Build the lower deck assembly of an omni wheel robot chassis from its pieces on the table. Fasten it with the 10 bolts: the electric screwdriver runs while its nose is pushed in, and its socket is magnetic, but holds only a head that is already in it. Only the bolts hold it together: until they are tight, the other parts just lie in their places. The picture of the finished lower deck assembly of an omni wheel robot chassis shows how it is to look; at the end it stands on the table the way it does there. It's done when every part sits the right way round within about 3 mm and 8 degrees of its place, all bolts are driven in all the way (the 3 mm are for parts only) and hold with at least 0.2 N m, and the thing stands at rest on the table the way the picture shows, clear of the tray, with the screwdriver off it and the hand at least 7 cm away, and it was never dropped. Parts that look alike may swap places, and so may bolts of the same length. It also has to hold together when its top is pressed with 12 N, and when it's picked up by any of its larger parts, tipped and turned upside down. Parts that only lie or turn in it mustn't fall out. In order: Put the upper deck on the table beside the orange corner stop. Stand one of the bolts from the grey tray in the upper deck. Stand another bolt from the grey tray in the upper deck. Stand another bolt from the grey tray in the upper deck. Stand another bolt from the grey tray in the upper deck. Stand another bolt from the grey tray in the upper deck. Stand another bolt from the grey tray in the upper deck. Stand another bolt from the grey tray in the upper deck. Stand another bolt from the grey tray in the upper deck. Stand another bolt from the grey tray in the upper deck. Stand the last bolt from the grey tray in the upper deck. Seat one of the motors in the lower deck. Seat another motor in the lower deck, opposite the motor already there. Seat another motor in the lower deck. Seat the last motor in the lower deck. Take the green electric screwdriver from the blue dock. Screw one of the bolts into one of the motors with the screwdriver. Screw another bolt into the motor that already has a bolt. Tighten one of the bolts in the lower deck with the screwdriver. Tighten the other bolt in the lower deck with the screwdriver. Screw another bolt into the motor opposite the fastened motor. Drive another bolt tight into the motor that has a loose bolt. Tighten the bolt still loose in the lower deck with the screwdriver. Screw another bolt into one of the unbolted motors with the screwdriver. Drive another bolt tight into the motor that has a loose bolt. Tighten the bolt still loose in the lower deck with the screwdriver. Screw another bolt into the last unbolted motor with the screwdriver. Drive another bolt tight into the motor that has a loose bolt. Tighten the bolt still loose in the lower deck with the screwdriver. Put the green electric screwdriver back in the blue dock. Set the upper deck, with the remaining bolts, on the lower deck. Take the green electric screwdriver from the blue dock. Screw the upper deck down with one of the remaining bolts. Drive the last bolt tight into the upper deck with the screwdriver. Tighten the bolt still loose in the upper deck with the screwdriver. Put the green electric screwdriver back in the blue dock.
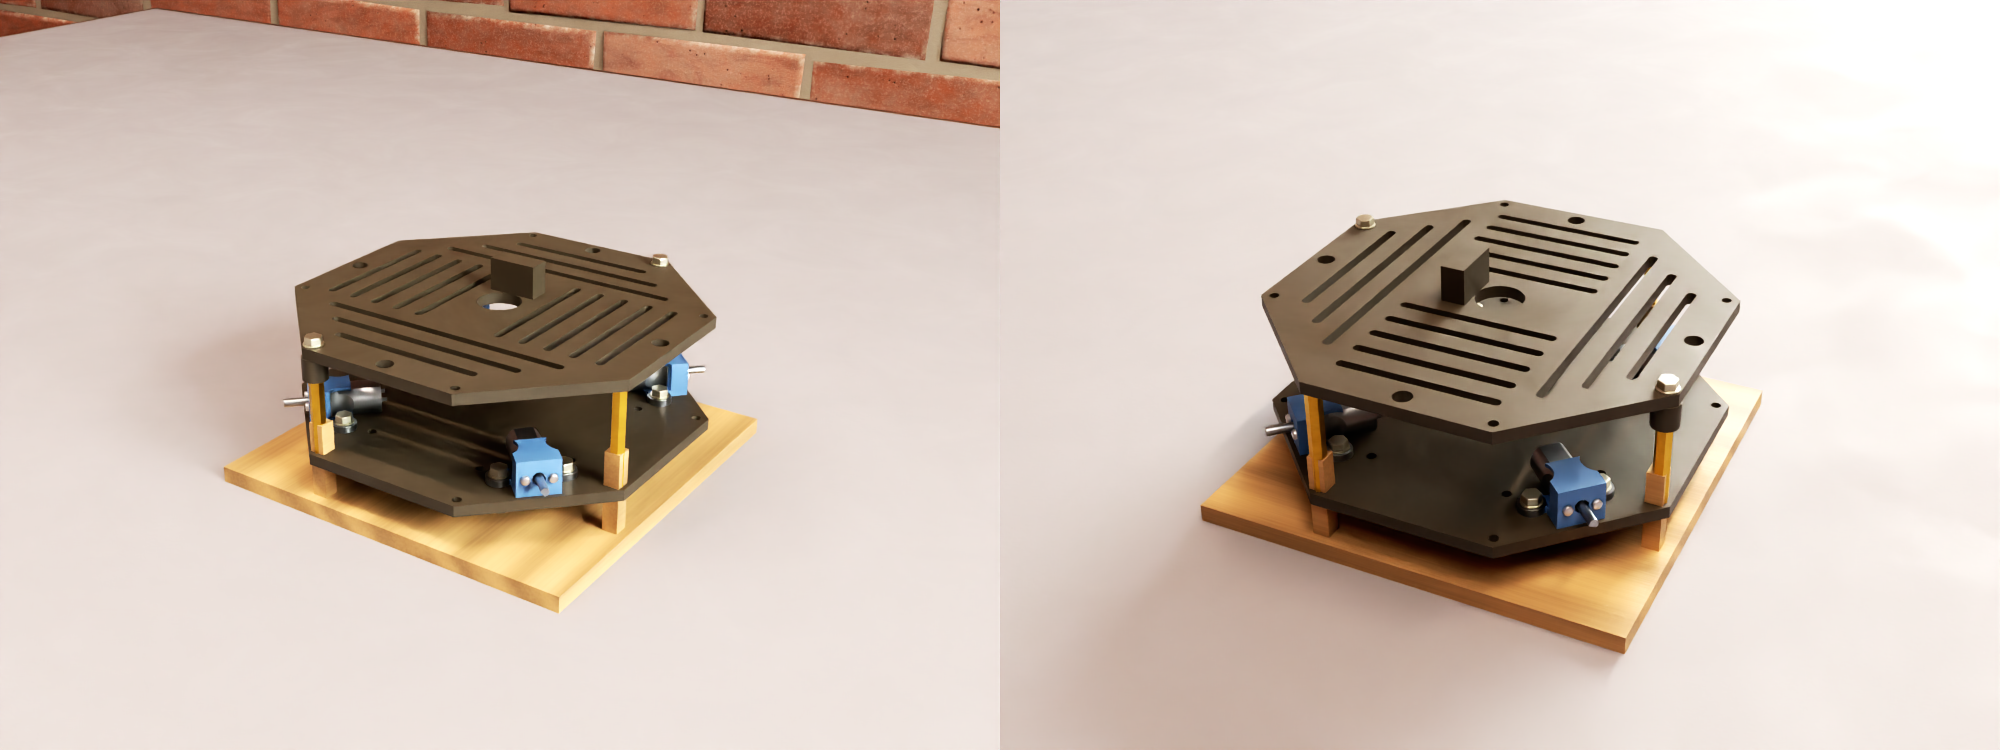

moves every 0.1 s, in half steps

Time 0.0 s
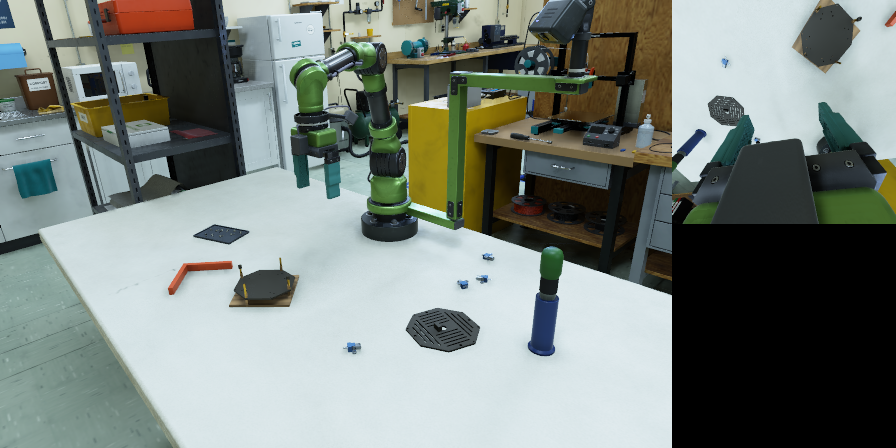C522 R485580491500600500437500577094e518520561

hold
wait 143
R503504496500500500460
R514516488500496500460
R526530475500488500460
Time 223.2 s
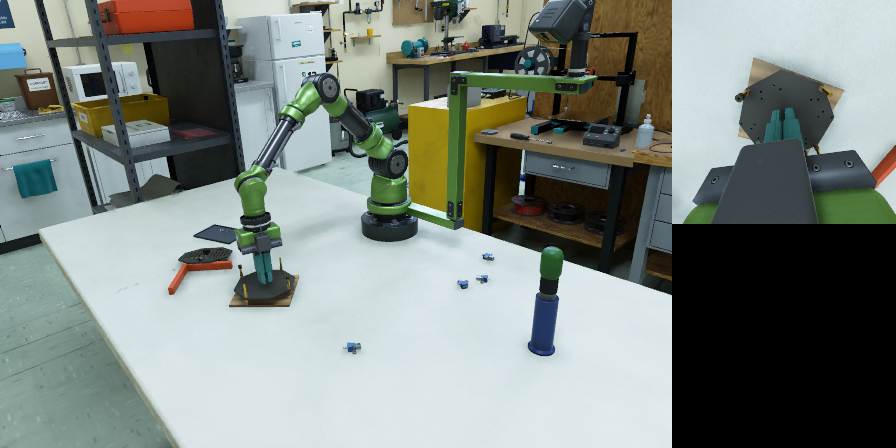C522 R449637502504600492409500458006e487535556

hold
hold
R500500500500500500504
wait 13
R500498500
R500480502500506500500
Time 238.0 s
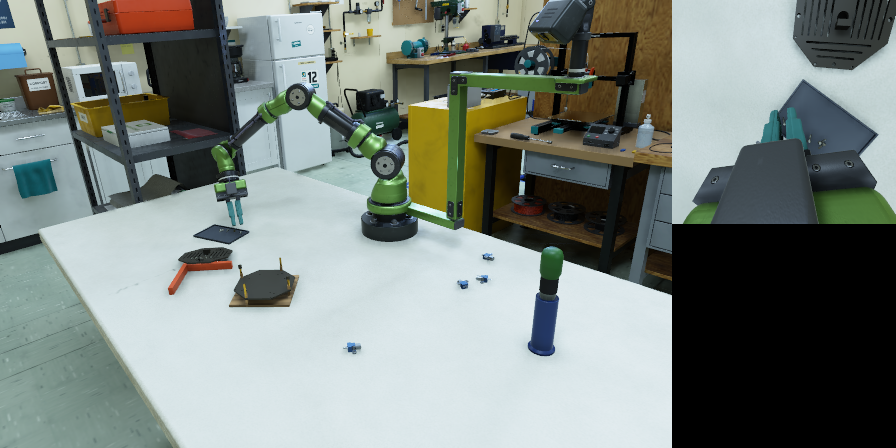C522 R415637594516588456405501468012e471545605

R506528515
hold
hold
R500500500
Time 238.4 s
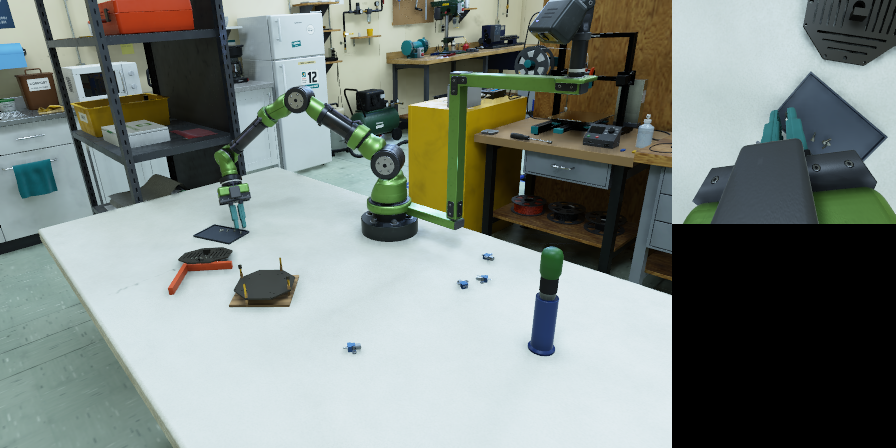C522 R416641595516588456407499464012e470547606

hold
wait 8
R499504496502500500500
R499506494
R501506494502502498500
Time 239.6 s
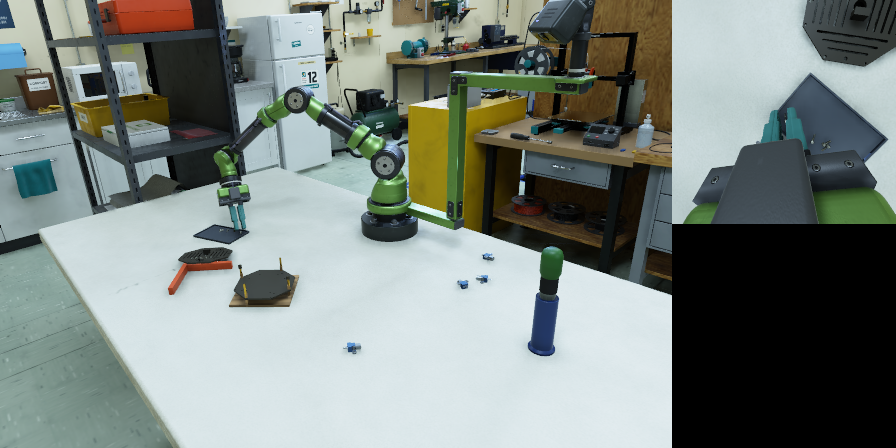C522 R416642595516589457407500464012e469547605

R500502498
R500500500500500500500
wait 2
R500502498
R501506496
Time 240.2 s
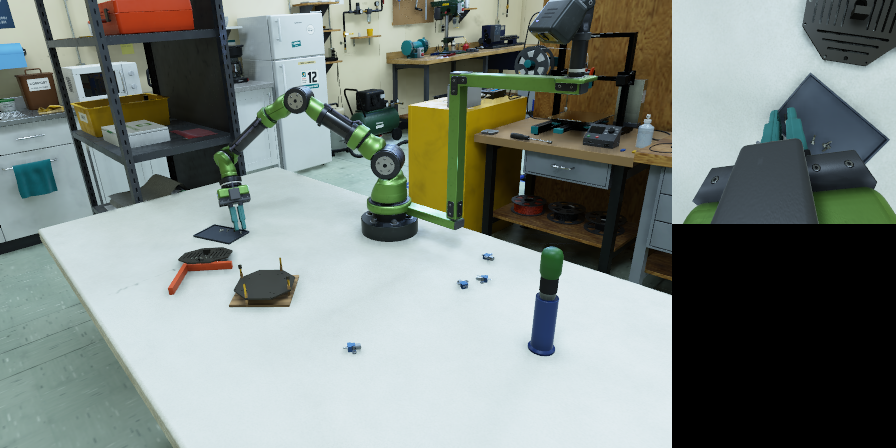C522 R416642594516589457406500465012e469547605

R503512494
R503510496
R500504498
hold
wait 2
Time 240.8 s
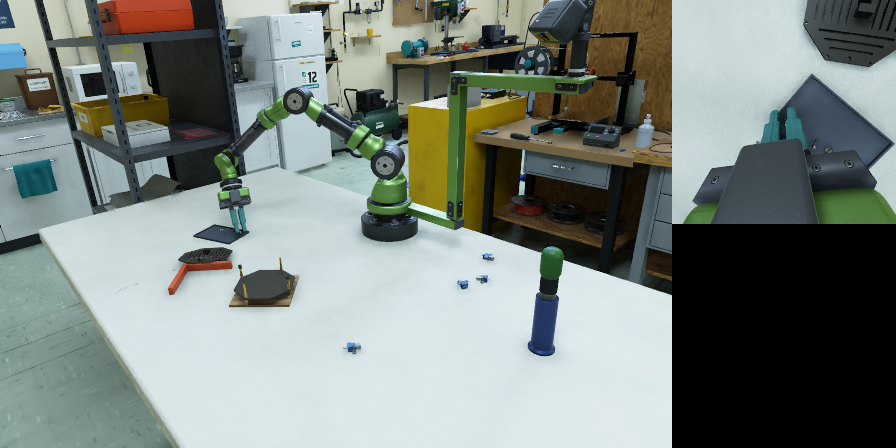C522 R416644594516589457406500465012e469548605

hold
hold
hold
hold
R500500500500500500496
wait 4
R500500500500500500497
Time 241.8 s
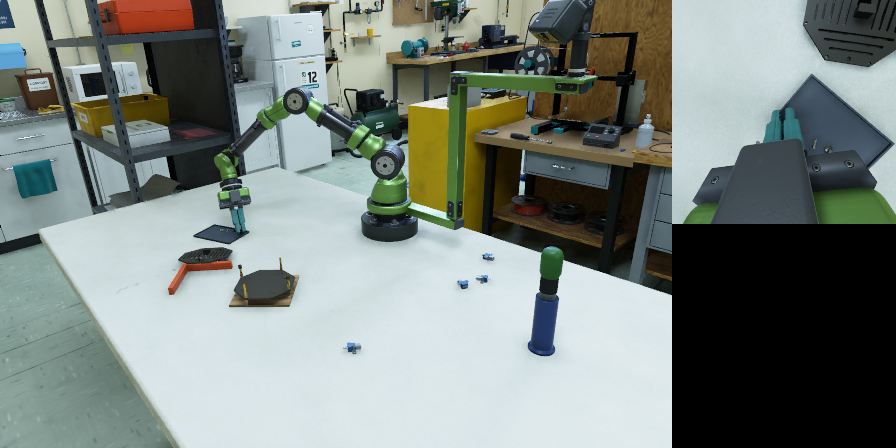C522 R416644594516589457406500465007e469548605

hold
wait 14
R500492498
R499468496
R499444490
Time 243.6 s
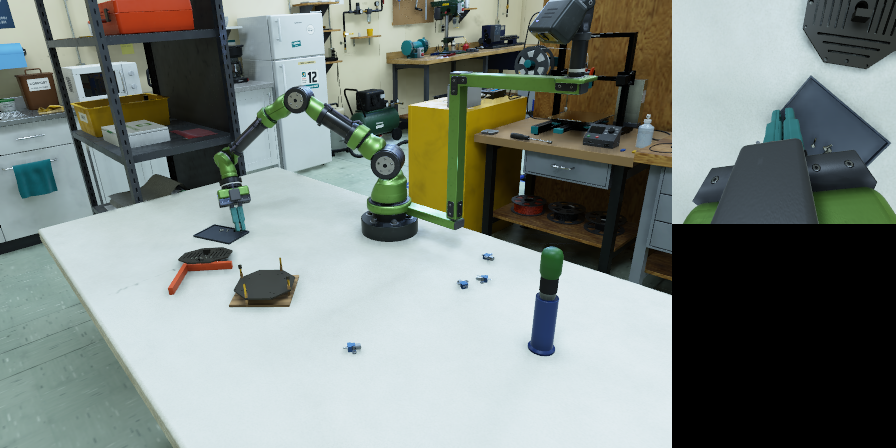C522 R416641593516589457406500465006e470546605

R499424478500498500500
R500424456
R500446425500498500500
R506474402
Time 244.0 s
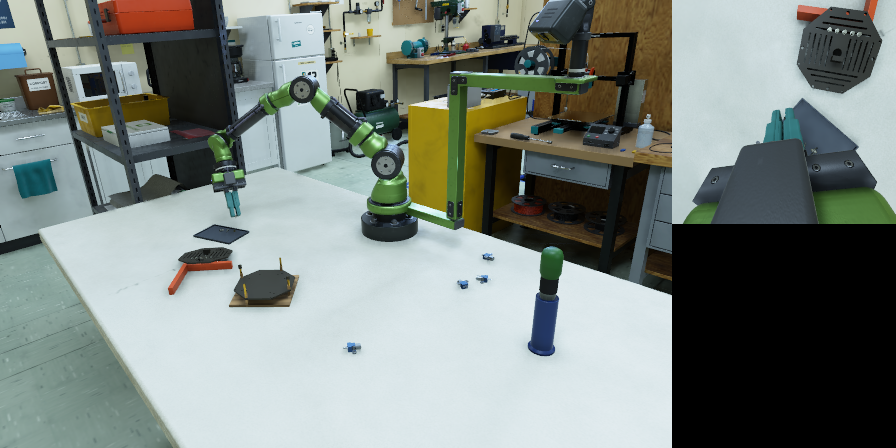C522 R416626584517589457407500464006e475539599

R511490394500498498500
R515498393498498500500
R519500396498498500500e507490452
R522500398500498500500
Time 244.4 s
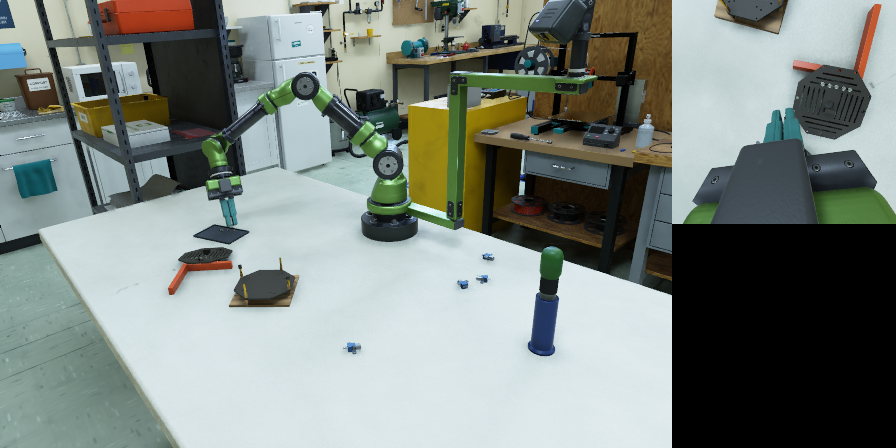C522 R418625561518589457407500462006e476536590

R528498401500498500500
R532498401498498500500
R538500404
R544500405500498500500
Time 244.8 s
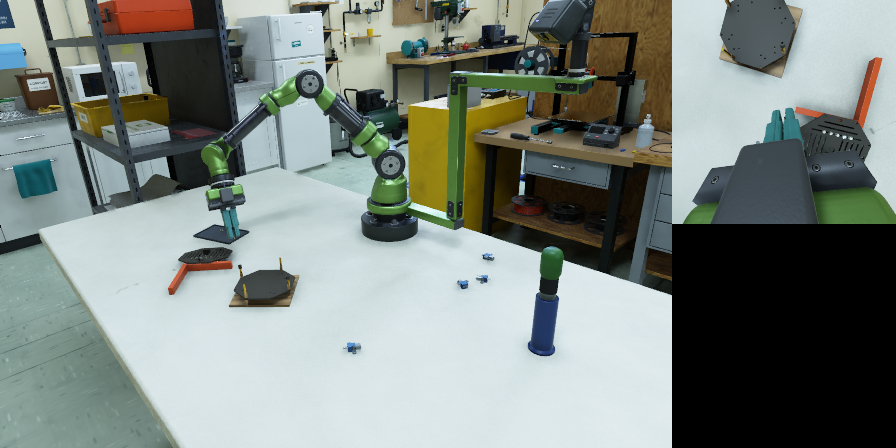C522 R425625539518588457408500461006e479534581

R547500408
R549500410500498500500
R553500411498498500500
R557500413498496500500
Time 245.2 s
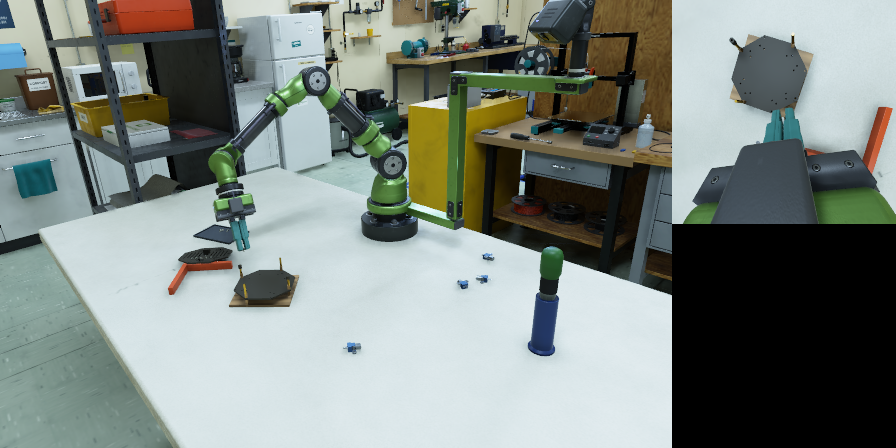C522 R434625522519588457408500460006e483532574

R560502418
R559512425
R549530442
R531544464
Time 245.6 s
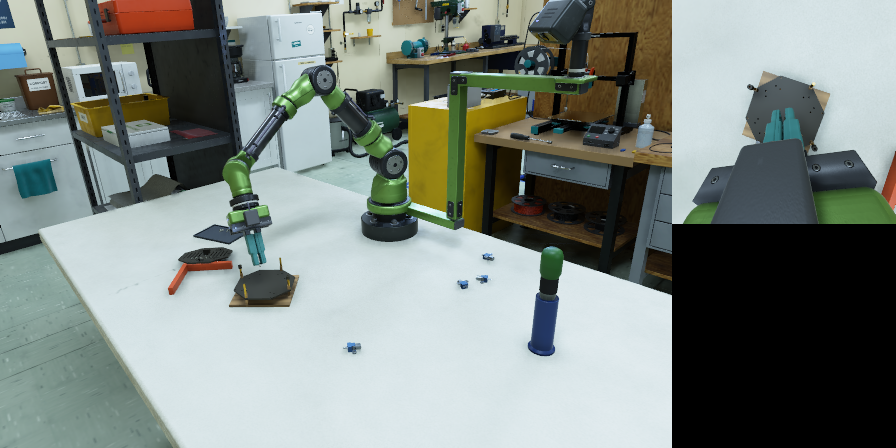C522 R446627505520588457409500458006e485532567

R517546482
R507538495
hold
R498506502
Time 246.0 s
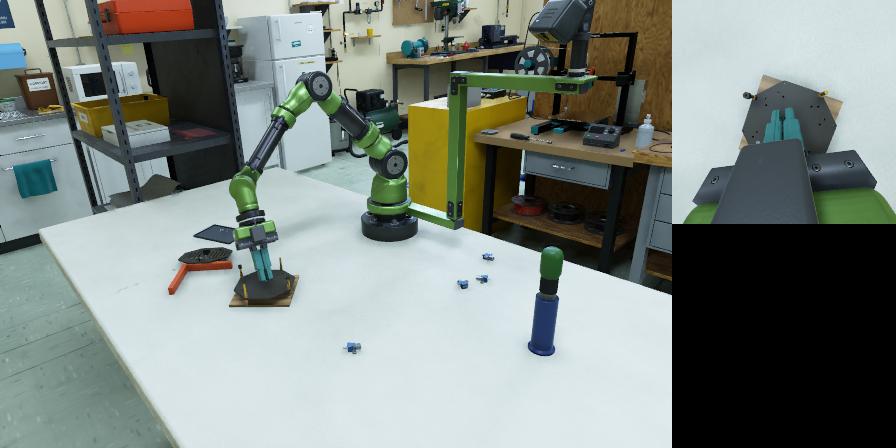C522 R450636501520588457409500459006e482535565

hold
hold
hold
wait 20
R500502500
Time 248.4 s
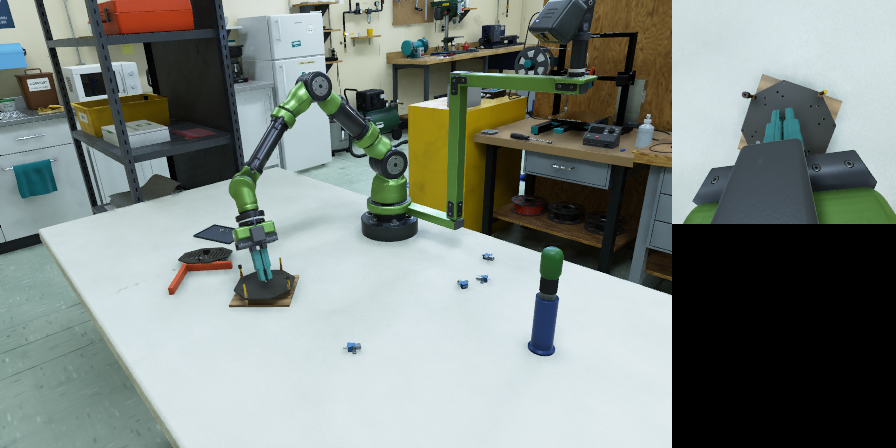C522 R449636501520588457409500459006e482535565

R502510500
R502516500502498500500
R500514500
R500506500500500500500
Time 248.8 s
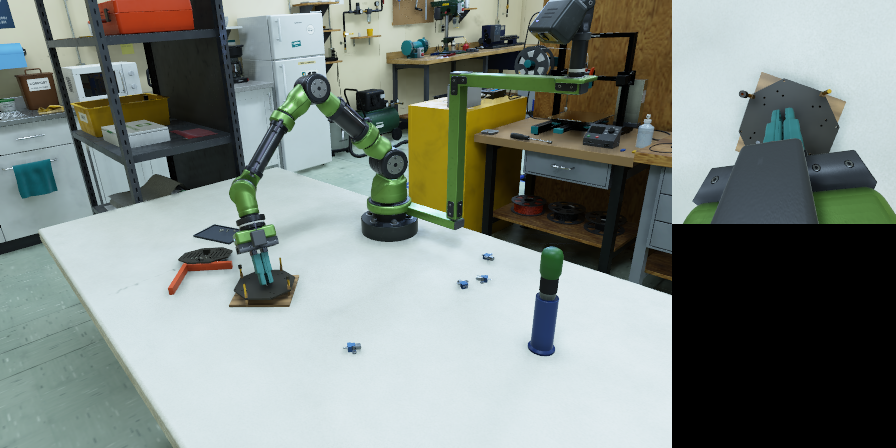C522 R449639501520588458409501458006e481536564

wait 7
R500500500500500500522
hold
hold
hold
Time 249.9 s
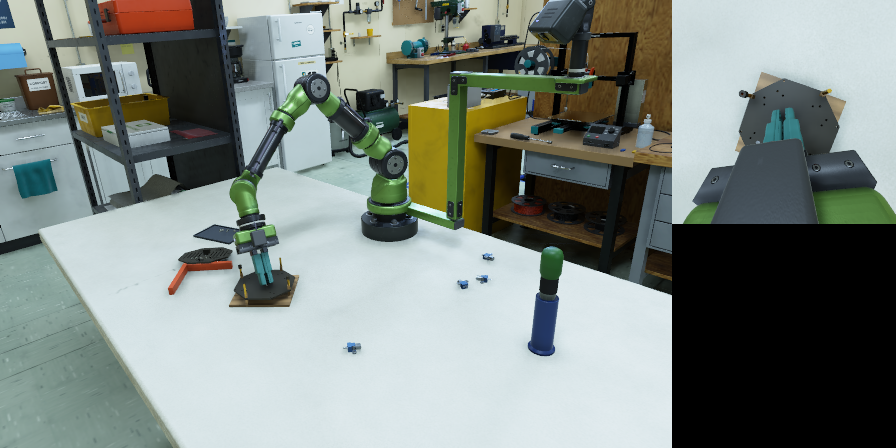C522 R450639501520588458409500458011e481536564

hold
hold
hold
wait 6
R500496502508500503500
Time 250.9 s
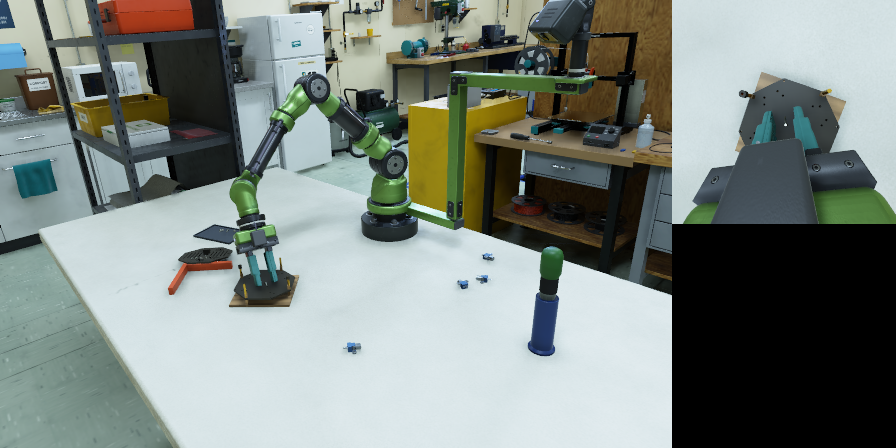C522 R450639501520589458409501458028e481536564

R497488506523500511500
R495486509536500519500
R492492517543500522500
R491502521544500520500
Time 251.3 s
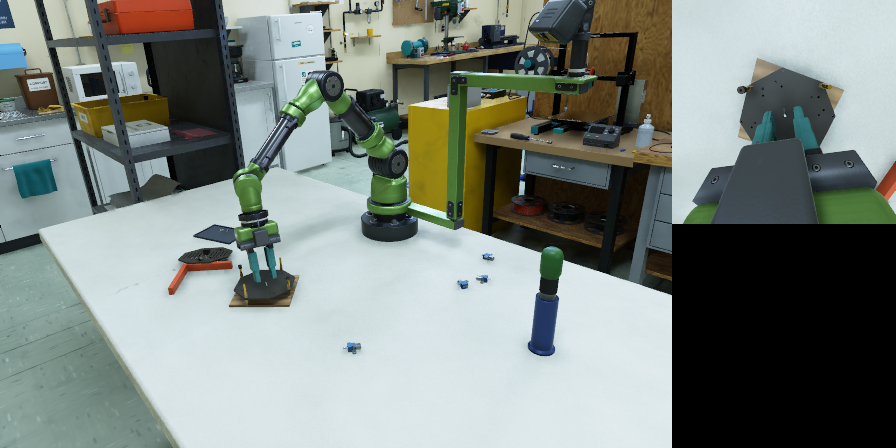C522 R448637504508598484409500458028e490533556

R491510519538500517500
R494512513526500514500
R497508506513500508500
hold
